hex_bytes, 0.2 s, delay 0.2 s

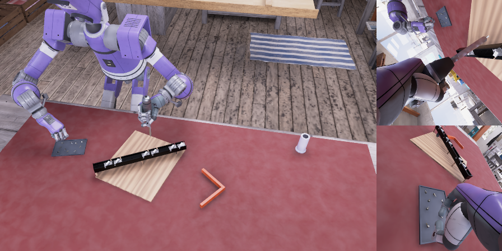R -602 1036 979, -8 100 -2, 89 6 -45, 3, tips 17 34 106, 18 60 108, 7 44 74, -10 40 66. L -178 856 877, -12 20 -97, 98 -15 -16, 0, tips 37 -66 101, 20 -35 72, 5 -34 71, -9 -30 67. Base. Camera 1082, 0 70 72, 100 1 0

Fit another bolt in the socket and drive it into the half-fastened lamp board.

800800800800800800F7C80080080080080080080080080080080080087F9C283C6B98217D3FFF800800800800800800800800800800800800800800800
